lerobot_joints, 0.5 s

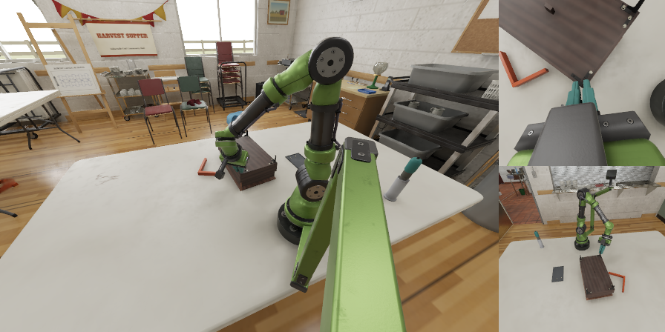R joints -22 1 -14 135 -55 60 103, 281 -68 130, 7 -49 -87, -99 -11 -1, 8. Camera 16 421 561, 33 -73 -60, -91 -41 0
{"j1.pos": -21.9, "j2.pos": 1.3, "j3.pos": -13.7, "j4.pos": 135.1, "j5.pos": -54.9, "j6.pos": 59.5, "j7.pos": 103.3, "grip.pos": 9}

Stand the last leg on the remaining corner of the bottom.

{"j1.pos": -21.9, "j2.pos": 1.2, "j3.pos": -13.7, "j4.pos": 135.1, "j5.pos": -54.9, "j6.pos": 59.8, "j7.pos": 103.1, "grip.pos": 25}
